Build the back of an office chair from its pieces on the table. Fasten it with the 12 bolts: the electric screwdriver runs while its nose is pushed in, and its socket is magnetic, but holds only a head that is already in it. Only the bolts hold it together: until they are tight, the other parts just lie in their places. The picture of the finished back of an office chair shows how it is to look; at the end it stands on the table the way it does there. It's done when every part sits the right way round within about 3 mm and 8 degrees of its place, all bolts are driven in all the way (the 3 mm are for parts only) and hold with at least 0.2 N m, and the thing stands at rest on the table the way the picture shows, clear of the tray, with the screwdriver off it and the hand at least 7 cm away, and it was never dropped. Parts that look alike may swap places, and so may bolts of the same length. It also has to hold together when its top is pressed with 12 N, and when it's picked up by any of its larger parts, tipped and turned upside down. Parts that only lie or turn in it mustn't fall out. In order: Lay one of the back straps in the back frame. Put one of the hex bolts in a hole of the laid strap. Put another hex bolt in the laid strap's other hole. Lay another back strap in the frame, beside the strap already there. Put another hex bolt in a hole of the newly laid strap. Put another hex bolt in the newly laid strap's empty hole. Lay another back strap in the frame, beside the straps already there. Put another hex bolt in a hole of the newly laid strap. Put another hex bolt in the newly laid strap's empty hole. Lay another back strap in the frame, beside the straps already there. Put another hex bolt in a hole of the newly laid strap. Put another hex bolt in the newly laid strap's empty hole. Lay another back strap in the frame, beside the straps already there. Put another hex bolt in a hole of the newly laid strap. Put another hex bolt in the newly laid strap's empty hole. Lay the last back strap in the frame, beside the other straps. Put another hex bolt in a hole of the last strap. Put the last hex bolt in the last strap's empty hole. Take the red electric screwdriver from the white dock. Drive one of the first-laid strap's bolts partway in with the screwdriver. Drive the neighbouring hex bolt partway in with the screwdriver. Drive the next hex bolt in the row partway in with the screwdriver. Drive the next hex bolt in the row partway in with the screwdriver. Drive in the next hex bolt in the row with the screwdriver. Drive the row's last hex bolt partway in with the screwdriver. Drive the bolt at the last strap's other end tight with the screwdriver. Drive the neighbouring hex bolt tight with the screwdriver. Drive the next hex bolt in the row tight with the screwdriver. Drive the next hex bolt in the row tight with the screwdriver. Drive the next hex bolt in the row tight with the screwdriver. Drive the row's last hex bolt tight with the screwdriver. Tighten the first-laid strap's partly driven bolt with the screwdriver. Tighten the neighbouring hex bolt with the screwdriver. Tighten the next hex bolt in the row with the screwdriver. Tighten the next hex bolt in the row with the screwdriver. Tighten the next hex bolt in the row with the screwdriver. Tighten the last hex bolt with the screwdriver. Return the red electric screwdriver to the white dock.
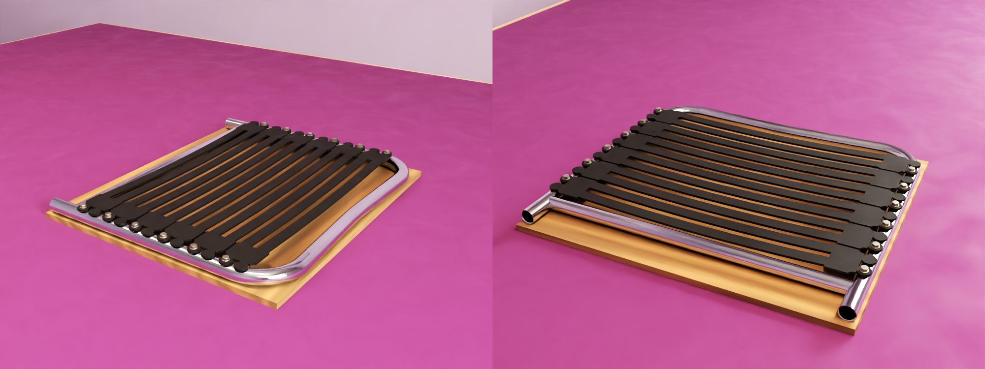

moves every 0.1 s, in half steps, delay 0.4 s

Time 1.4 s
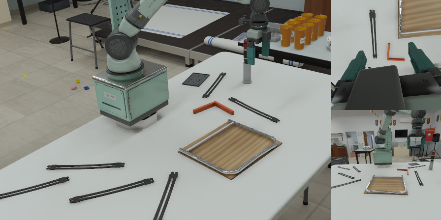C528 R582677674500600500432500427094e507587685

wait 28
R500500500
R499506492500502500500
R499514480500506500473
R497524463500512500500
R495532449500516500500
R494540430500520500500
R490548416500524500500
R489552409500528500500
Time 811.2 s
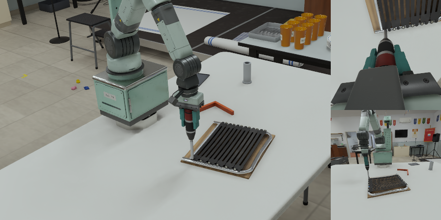C528 R507708606500600500586501450037e476585645

hold
hold
hold
hold
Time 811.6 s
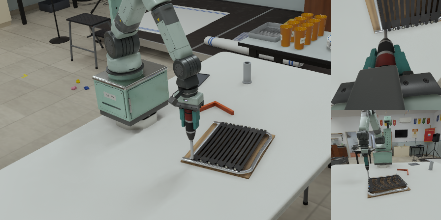C528 R507708606500600500586500450037e476585645

hold
hold
hold
hold
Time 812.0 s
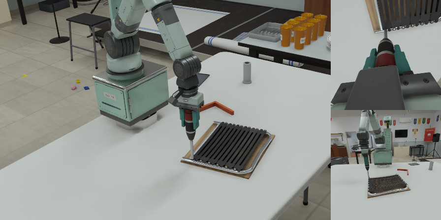C528 R507708606500600500586500450037e476585645

hold
hold
hold
hold
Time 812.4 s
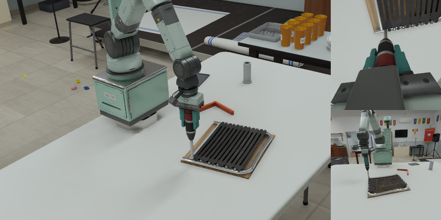C528 R507708606500600500586500450037e476585645

hold
hold
hold
hold
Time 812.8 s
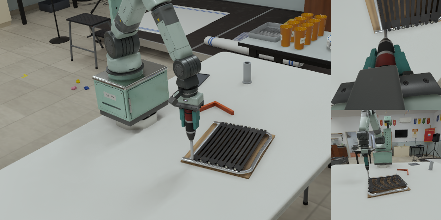C528 R507708606500600500586500450037e477585645

hold
hold
hold
hold
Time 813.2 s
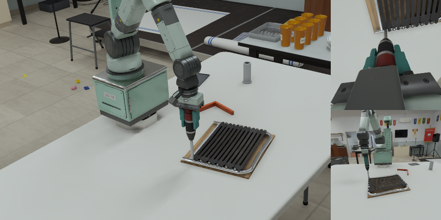C528 R507708606500600500587500450037e476585645

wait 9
R500502500500498500500
R500496500500492500500
R500488502500488500500
R500490502498490500500
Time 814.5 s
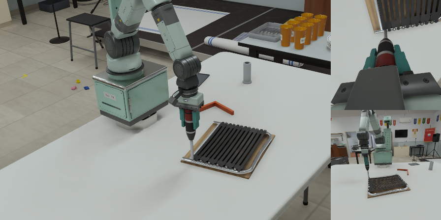C528 R507708606500600500586500450037e477585645

hold
R500496500500498500500
hold
hold
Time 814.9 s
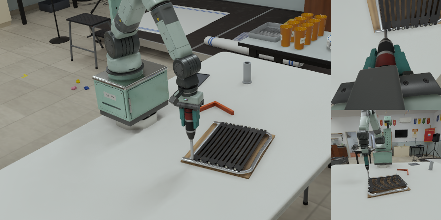C528 R507707606500600500589500455037e476584646

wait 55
R500496500
R500490500
R502482500500504500500
R507476505500510500500
R512472512500520500500
R518466519500532500500
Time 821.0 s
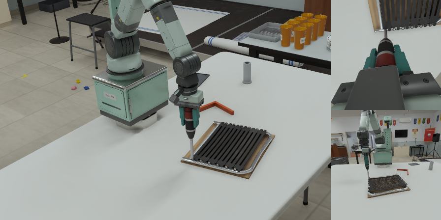C528 R507706606500600500590500456037e475584646

R521466525500542500500
R526470532500550500500
R527478538500556500500
R527484538500558500500
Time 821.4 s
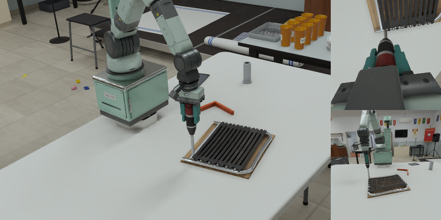C528 R509701608500600500585500447037e475581651

R527490538500558500500
R529492538502556500500
R529492536500556500500
R527494536500558500500
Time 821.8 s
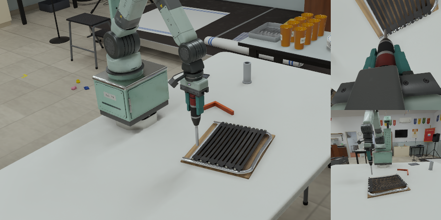C528 R514696615500600499559500419037e479578659

R525496538500558500500
R527498540500558500500
R529500538500558500500
R529498538500558498500
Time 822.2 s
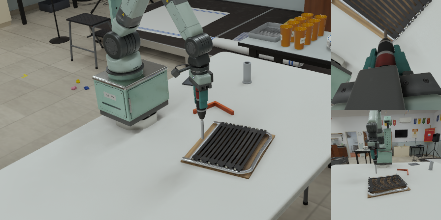C528 R520695622499600500526500403037e482577664

R527498538500556498500
R527498540500558500500
R527498540500558500500
R527496538500558500500
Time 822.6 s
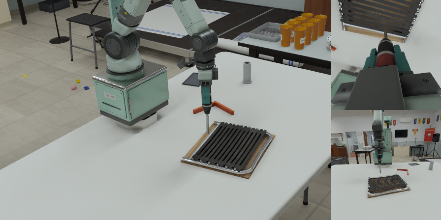C528 R526695631499600500479500402037e487576671

R525496538500558500500
R525496540500558500500
R524496542500558500500
R524498542500556500500
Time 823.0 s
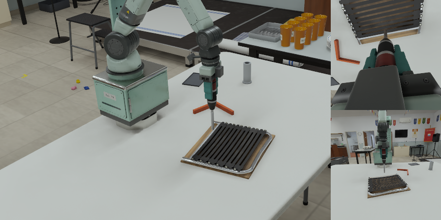C528 R531695639500600500445500417037e490577676

R525498540500556500500
R525498540500558500500
R523500540500558498500
R523502540500558498500
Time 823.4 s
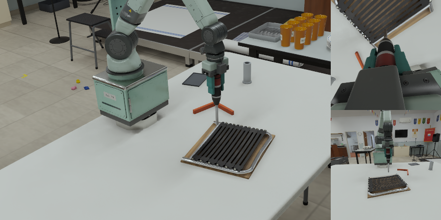C528 R536694647500600500415499447037e493577684

R523500540500558500500
R523498540500558500500
R521498537500554500500
R519500535500550500500
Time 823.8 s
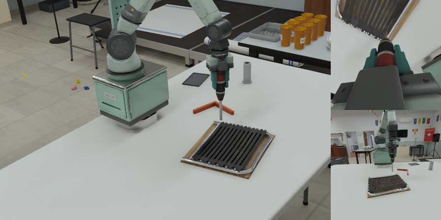C528 R541695655500600500401500486037e496578691

R514498528500540500500
R509498520500528500500e507506525
R506498513500518500500
R503500507500510500500
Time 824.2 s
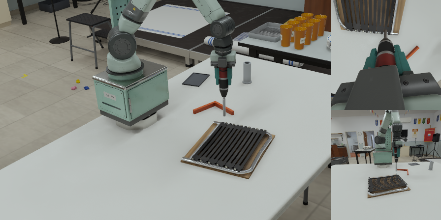C528 R546695664500600500404500528037e498579698

hold
hold
hold
hold
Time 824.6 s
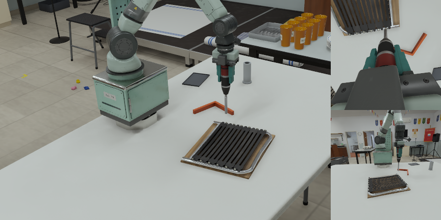C528 R548695669500600500413500550037e500581704

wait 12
R500512500
R502542502
R499564504
R499550504
R500520502
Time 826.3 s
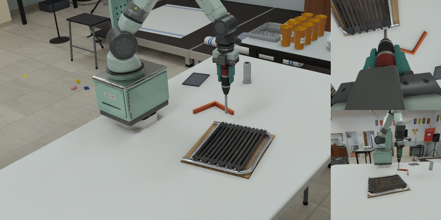C528 R549695669500600500414500550037e500581704

R500500500
hold
hold
hold
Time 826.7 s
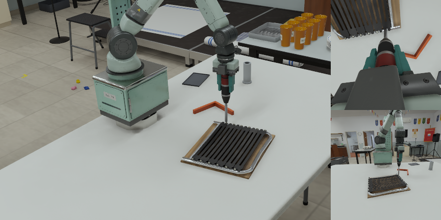C528 R549706669500600500414500550037e506586703

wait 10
R500500500
R500506500
R500510500
R500508500
hold
hold
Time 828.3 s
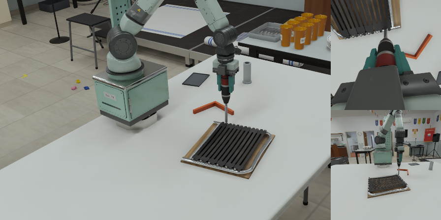C528 R548707669500600500414500550037e506586702

hold
hold
hold
R500506500
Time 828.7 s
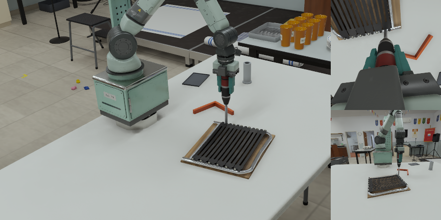C528 R548707669500600500414500550037e507587702

R500510500
hold
hold
hold
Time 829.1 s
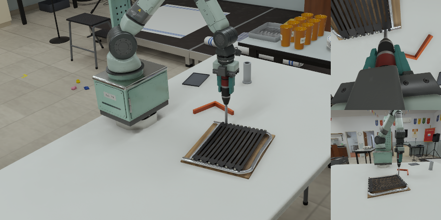C528 R548707669500600500414500550037e507587702

R500506500
hold
hold
hold
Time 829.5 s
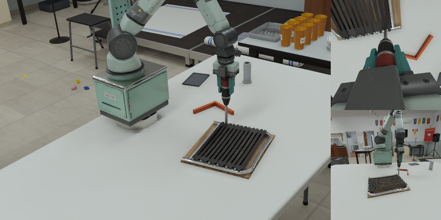C528 R549708669499600500414500550037e507587702

hold
hold
hold
hold
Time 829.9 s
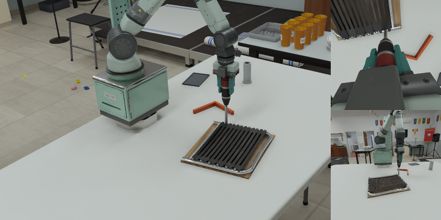C528 R549708669499600499414500550037e508587702

hold
hold
hold
hold
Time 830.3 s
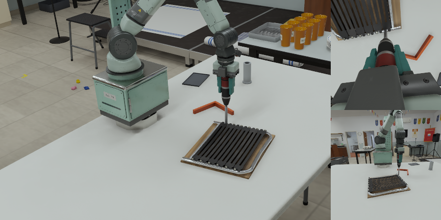C528 R548708669499600499413500549037e508587702

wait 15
R500498500500496500500
R500490500500490498500
R498488500500488498500
R500490500
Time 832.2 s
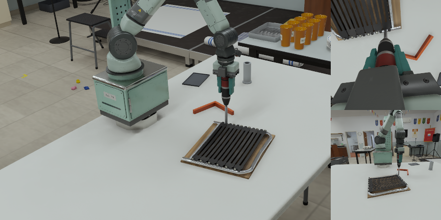C528 R549708669499600499414500550037e508587702

hold
R500496500500498500500
hold
hold
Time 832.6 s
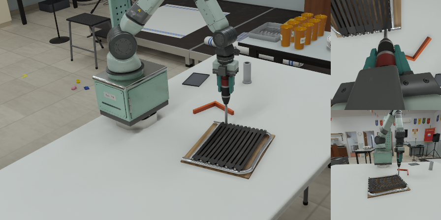C528 R548707669500600499411500545037e506586702

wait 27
R502498498
R511498492500504500500
R531496482500510500500
R542496476500512500500
R533498478500508500500
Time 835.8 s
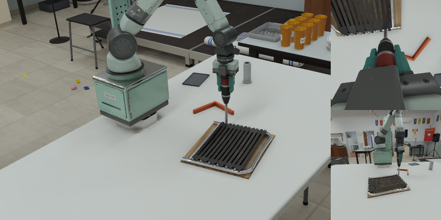C528 R548706669500600500410500544037e506586702

R516498490500504500500
hold
hold
hold
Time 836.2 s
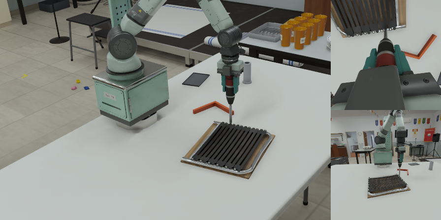C528 R554706666500600500413500549037e509588701

hold
hold
hold
hold
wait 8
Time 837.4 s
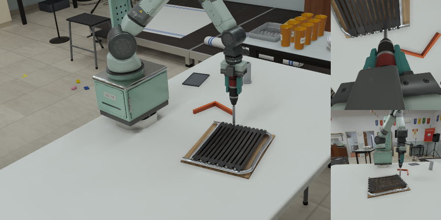C528 R556706665500600500414500550037e510590701

hold
R502498500500500502500
hold
hold
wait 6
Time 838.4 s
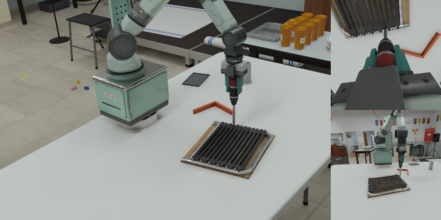C528 R556706665499600500414499550037e511590701

hold
hold
R500502500
R500508500
R500510500
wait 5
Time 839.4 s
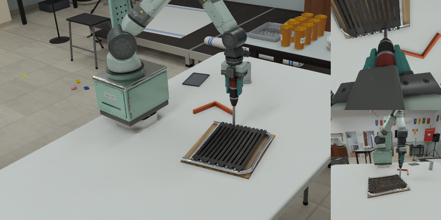C528 R556707665499600500414499550037e511591701

R500504500
R500508500
R500510500
hold
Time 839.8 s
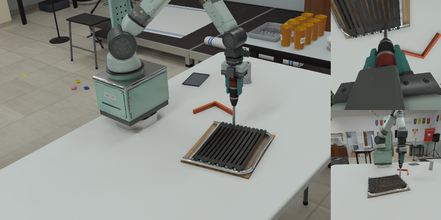C528 R556707665499600500414499550037e511591701

hold
hold
hold
hold
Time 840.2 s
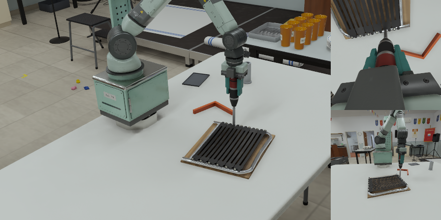C528 R556708665499600500414499550036e512591701

hold
hold
hold
hold
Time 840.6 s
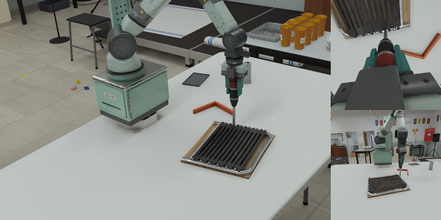C528 R556708665499600500414499550036e512591701

hold
hold
hold
hold
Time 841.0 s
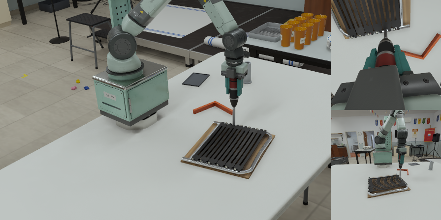C528 R556708665499600500413499549036e512591700

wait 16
R500502500500498498500
R498494500500494498500
R498488500500488498500
R498490500500488498500
hold
R500494500
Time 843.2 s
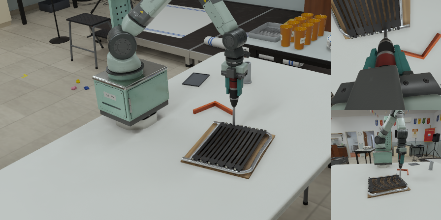C528 R556708665499600500413499550036e512591701

hold
hold
hold
hold
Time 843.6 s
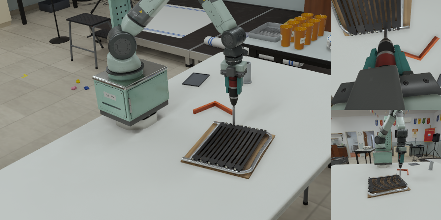C528 R556706665500600500410500544036e510589700

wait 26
R505498497500502500500
R520498489500506500500
R537496479500510500500
R540496477500510500500
R527498484500508500500
hold
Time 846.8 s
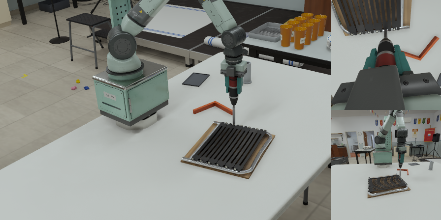C528 R557706664500600500411500545036e511590699

hold
R500496500
hold
hold
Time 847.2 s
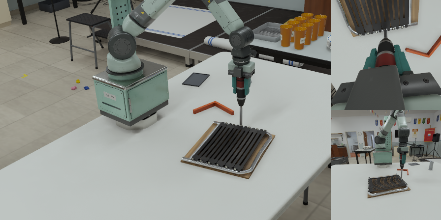C528 R563706661499600500414499550036e515594698

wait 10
R500500500
R500506500
R500510500
R500508500
hold
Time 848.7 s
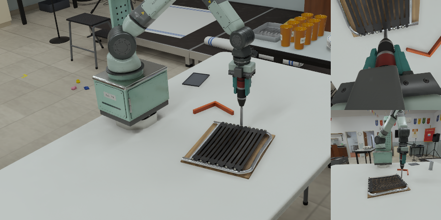C528 R563706661500600500414500550036e514594698

hold
hold
hold
hold
